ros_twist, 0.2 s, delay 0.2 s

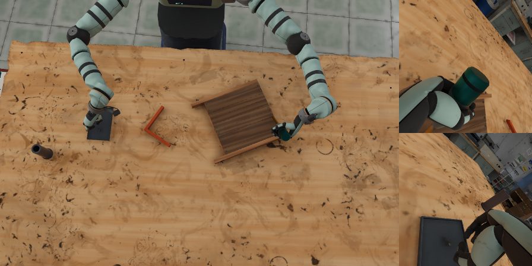R 694 -368 35, 0 0 -100, 69 -73 0, 2, tips 15 29 90, 15 50 91, 6 36 62. L 715 354 160, 2 -99 -13, -65 -12 75, 0, tips 12 -35 102, 20 -43 103, 4 -38 100. Base. Camera 1075 80 1466, -25 -1 -97, -5 100 1

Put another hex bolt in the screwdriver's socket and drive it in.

right_twist: {linear: {x: 0.024, y: 0.024, z: -0.067}, angular: {x: 0.00, y: 0.00, z: 0.00}}
right_gripper: {position: 0.002}
right_thumb: {thumb_x: 0.000, thumb_y: 0.000, thumb_z: 0.000}
right_index: {index_x: 0.000, index_y: 0.000, index_z: 0.000}
right_middle: {middle_x: 0.000, middle_y: 0.000, middle_z: 0.000}
left_twist: {linear: {x: -0.022, y: -0.007, z: -0.016}, angular: {x: 0.00, y: 0.00, z: 0.00}}
left_gripper: {position: 0.000}
left_thumb: {thumb_x: 0.000, thumb_y: 0.000, thumb_z: 0.000}
left_index: {index_x: 0.000, index_y: 0.000, index_z: 0.000}
left_middle: {middle_x: 0.000, middle_y: 0.000, middle_z: 0.000}
cmd_vel: {linear: {x: 0.000, y: 0.000}, angular: {z: 0.00}}
